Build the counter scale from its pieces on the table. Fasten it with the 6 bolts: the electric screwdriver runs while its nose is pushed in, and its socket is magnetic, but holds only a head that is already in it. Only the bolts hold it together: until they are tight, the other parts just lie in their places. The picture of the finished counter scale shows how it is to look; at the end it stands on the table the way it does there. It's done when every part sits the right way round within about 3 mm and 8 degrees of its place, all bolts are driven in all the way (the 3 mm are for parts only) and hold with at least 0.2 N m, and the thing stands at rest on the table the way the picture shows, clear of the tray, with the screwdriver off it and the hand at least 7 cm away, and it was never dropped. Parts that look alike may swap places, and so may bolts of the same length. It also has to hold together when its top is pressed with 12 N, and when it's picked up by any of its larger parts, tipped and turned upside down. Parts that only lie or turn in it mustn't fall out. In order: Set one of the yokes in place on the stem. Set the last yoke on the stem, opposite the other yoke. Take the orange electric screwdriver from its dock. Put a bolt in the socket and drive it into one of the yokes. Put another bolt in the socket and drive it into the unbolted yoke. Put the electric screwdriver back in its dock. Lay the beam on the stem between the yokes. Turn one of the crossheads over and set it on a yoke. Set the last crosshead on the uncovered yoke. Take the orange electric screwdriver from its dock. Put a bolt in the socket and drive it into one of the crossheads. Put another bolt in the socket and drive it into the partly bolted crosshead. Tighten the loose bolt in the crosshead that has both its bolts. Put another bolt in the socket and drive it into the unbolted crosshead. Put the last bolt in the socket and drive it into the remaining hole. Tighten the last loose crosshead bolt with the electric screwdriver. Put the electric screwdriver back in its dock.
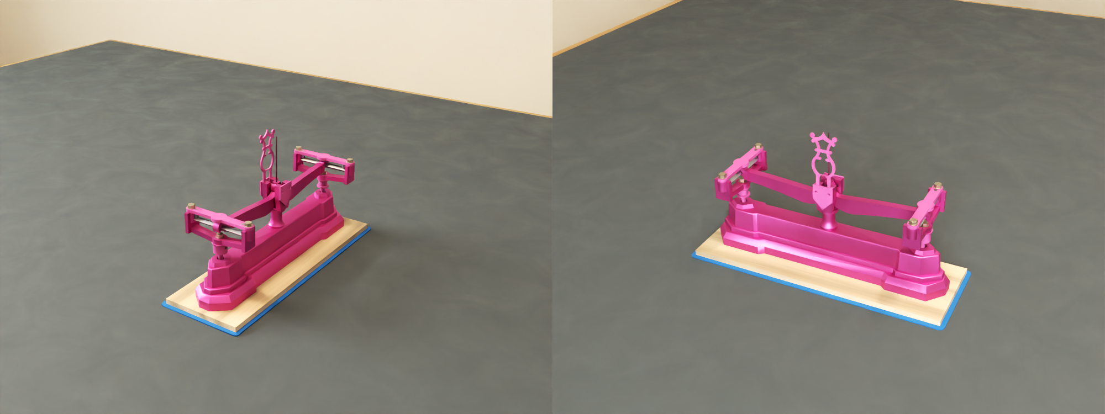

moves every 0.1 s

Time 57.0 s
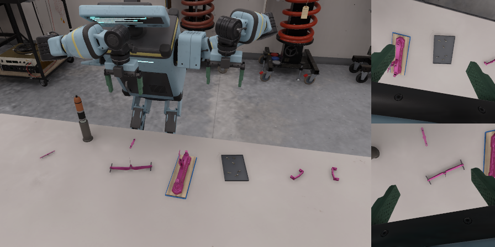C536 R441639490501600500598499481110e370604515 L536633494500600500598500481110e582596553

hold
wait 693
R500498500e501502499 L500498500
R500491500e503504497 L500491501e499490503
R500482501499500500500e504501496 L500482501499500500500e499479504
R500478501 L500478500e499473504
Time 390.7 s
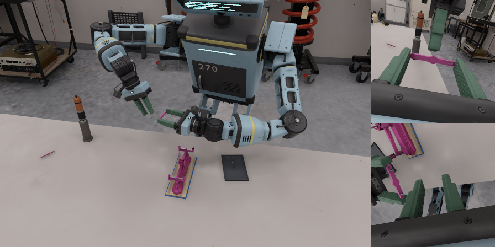C536 R460667494536592485415539535028e404611572 L475664487408496539539501592066e602668475

R491499503512500530500
R492498503510500525500
R494500503508500518500
R497498502505500512500 L500499500
R499500501503500506500
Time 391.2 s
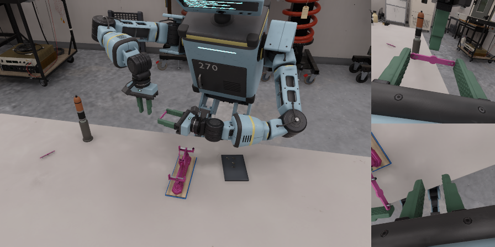C536 R457667495501600499408501538028e411600558 L475664487408496539539501592066e602667476

hold
R500500500
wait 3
B501496502
B502490505
B503484508
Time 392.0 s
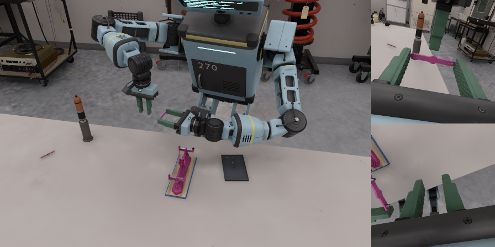C536 R457666495501600500407501537028e410600556 L475664487408496539539501592066e601667476

B504478511
B505473513
B505469515
B506467516
B507466517
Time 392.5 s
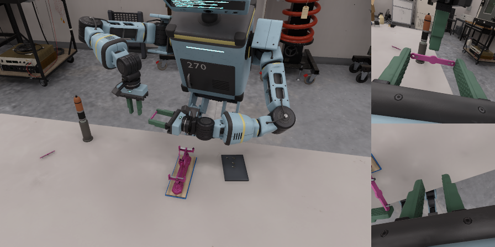C536 R446667494501600500406501533028e396600552 L464664486406496534534501594066e592667482

B507466517
B506467517
B505469516
B505472514
B504477511
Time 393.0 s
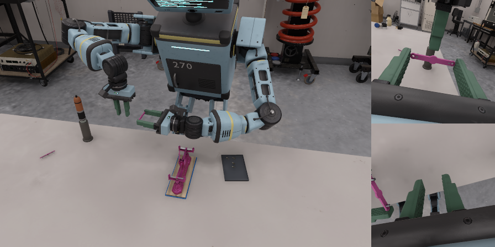C536 R434667491501600500404501527028e381600547 L453664485404497528528501596066e581667489

B503483508
B502489505
hold
hold
hold
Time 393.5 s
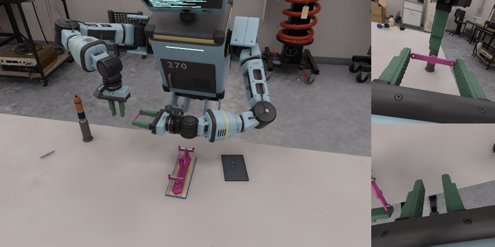C536 R430667490501600500403501525028e376600545 L449664484404497526526501596066e577667490

hold
hold
hold
hold
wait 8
L501500499499500500500
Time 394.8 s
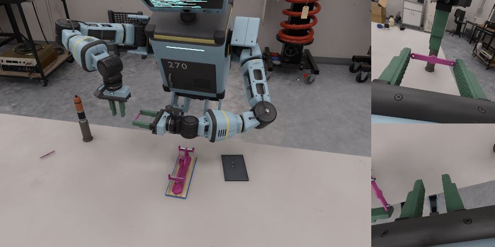C536 R430667490501600500403501525028e377600545 L450664484404496526526501596066e577667490

L503501496496500498500
L506502492492500495500
L510503487485501491500
L514504481479502487500
L519506474474503484500
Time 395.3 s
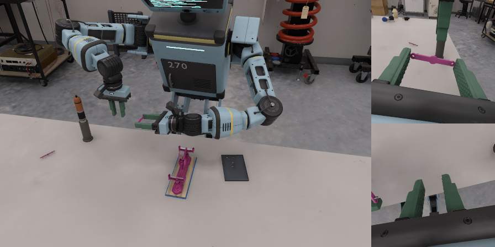C536 R430667490501600500403501525028e377600545 L454666479405514527529518594066e581656484

L522507470470506482500
L524506468469509480500
L524506468470511480500e499451487
L525506468471513480500
L526506468472515479500
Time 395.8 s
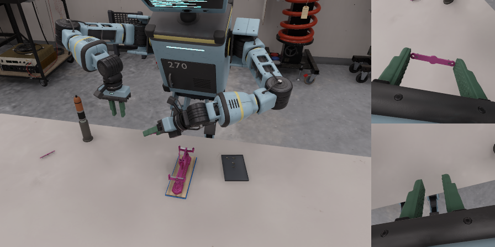C536 R430667490501600500403501525028e377600545 L466669462422559521556551566066e582630476

L527505468474517478500
L526505469476519478500
L526506469478521478500
L526509469481522478500
L525515470484522478500e473485498
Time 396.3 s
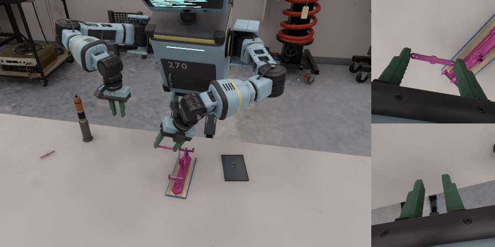C536 R430667490501600500403501525028e377600545 L481673444458590510590540517066e573617474

L523521473486521479500
L519528477489518482500
L514531482493515486500
L510529488496510490500
L506522493497506494500
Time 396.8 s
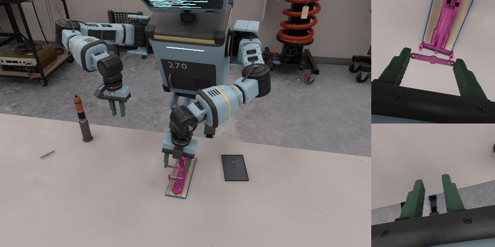C536 R430667490501600500403501525028e376600545 L491686433489599502598511483066e560618474

L503515498498503497500
L500509500
hold
hold
hold
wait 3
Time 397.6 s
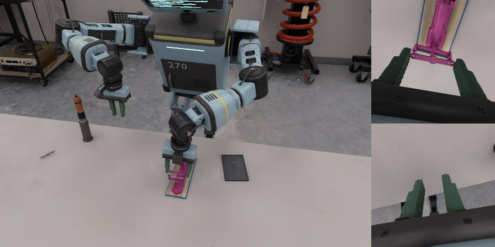C536 R430667490501600500403501525028e376600545 L491691432492600500598508480066e559620474

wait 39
L499501500
L497503500500501500500
L496504500
L498504499
L499504500
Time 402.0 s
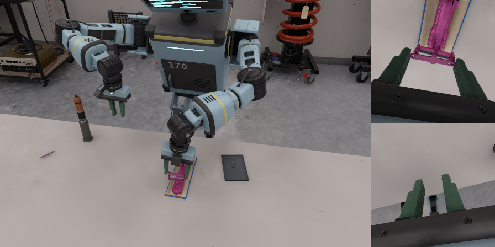C536 R430667490501600500403501525028e376600545 L490692432492600500597508479066e558621474

L500504500
L500503500
Le500497500
L501501500
L502500500
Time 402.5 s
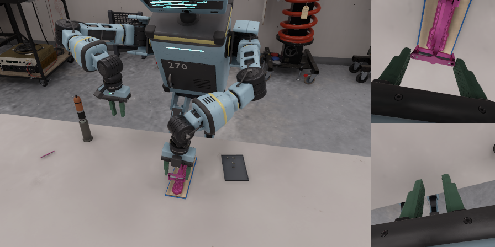C536 R430667490501600500403501525028e376600545 L491693432492600500597508479066e557621474

L503500500
L502500500500500499500
L502501500500500498500
L501501500499500497500
L501501500499500497500
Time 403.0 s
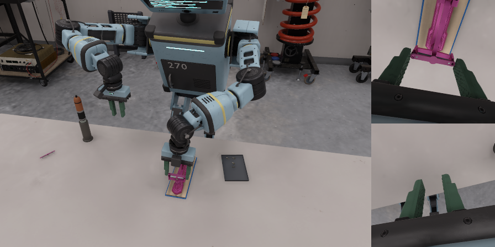C536 R430667490501600500403501525028e376600545 L491694432494600499597506478066e557621474

L501501500500500497500
L501501500500500497500
L500501500499500497500
L500502500499500497500
hold
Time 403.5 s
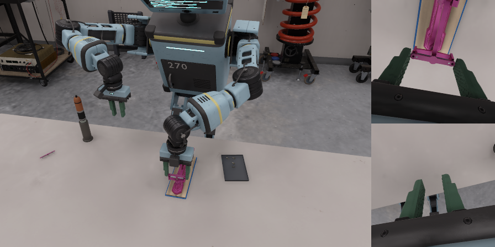C536 R430667490501600500403501525028e376600545 L491694432499600498598501478066e554621474

L500501500
L500501500
hold
hold
hold
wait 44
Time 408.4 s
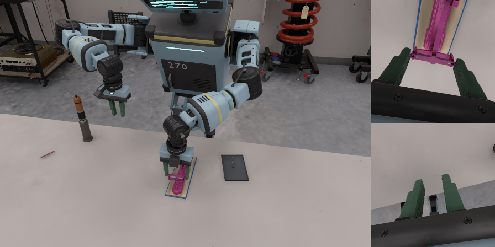C536 R430667490501600500403501525028e376600545 L491694432499600498598500478066e554621474

hold
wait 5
R499501499500501500540 L500501500500500500518
R495502497499504499540
R488505494499508499540
R479509488498514498534
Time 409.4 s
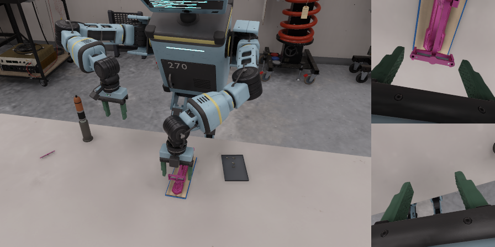C536 R427668488502600498406502534072e376601546 L491695432499600498598500478084e554621474

R472512483497520496500
R465515480497525495500 L500498500
R459517478497529494500e491510512 L500496500
R457518478497530493500 L500492500
R457518480498530493500 L500487500
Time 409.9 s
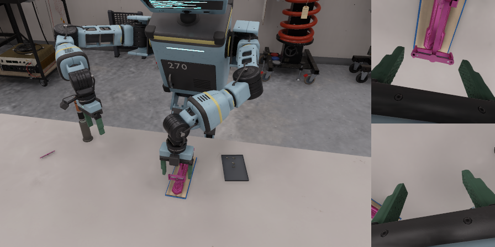C536 R406677477510599490435514575085e371607552 L491692432499600498598500478084e554620474

R457518484499531492500 L500478499
R456518487499531491500 L499472499
R453519493499532491500 L499466500e501480501
R453520498500532490500 L499461500
R453519502500531489500 L500456500
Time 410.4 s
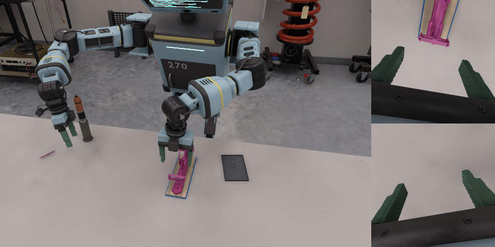C536 R381687473520596481492521597085e368615558 L491674432499600498598500478084e555611474

R455519506501530489500 L500456501
R456518509502529489500 L499459501e499478503
R456518513502529489500e496510512 L500467501
R456517517503528488500 L500477501
R457514516503527488500 L499483500
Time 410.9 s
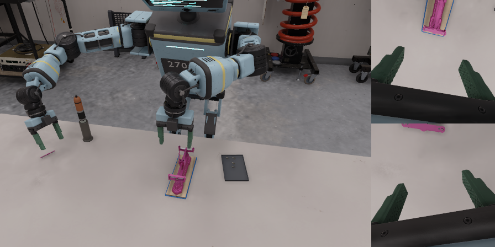C536 R357696480528592472547512587085e365621564 L490656432499600498598501478084e555600476

R462519517504524489500 L501498500
R468512512503520491500
R477509509502514493500
R486505505501508496500
R494502503501504498500 L500500500
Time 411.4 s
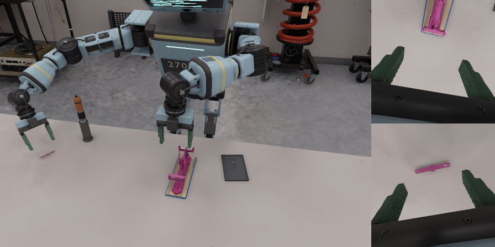C536 R344702486532589467571501571085e366627564 L490655432499600498598500478084e555600476

hold
hold
hold
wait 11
R501503499
R502507498
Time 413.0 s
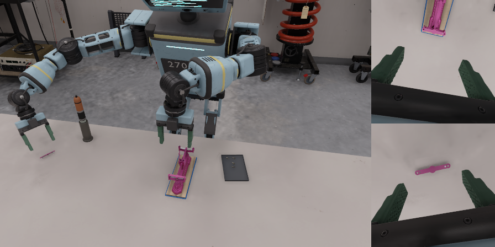C536 R344703485532589468571500570085e366627564 L490655432499600498598500478084e555600476

R504513496500499500500
R505518494
R506520493
R506517494
R505512496
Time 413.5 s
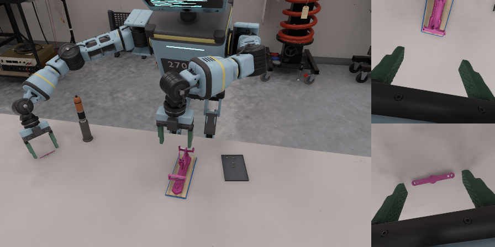C536 R347712482532589468571500571085e368632559 L490655432499600498598500478084e555600476

R502507498
R501503499
R501501499
hold
R500500500500500500460
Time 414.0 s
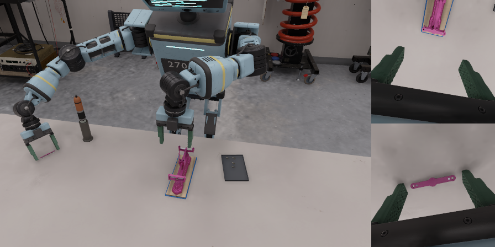C536 R347713482532589468571500571085e369634558 L490655432499600498598500478084e555600476

R500500500500500500460
R500500500500500500460
R500500500500500500460
R500500500500500500490
R500500500500500500490
R500500500500500500490
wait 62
R500498500
R500495500
